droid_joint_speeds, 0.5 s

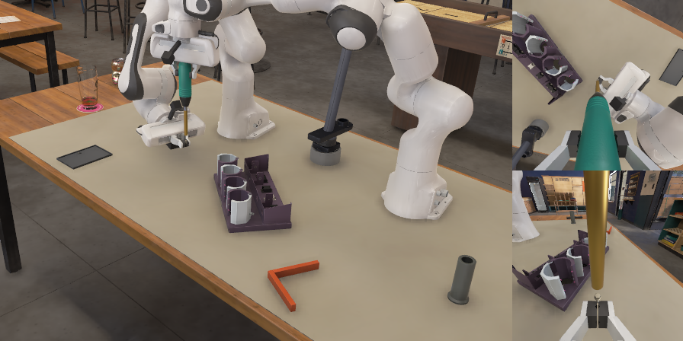R joints -19 18 14 152 91 73 10, 429 -212 118, 17 96 -22, 99 -17 0, 2. L joints 13 34 57 86 -30 76 95, 430 -201 340, 2 1 -100, 37 -93 0, 36. Camera 1479 1068 888, -65 -61 -46, -70 72 4

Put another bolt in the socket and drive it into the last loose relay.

[0.00, -0.01, 0.00, 0.00, 0.00, 0.00, 0.00, 1.00, 0.00, 0.01, -0.02, 0.05, -0.01, -0.06, 0.01, 0.67]
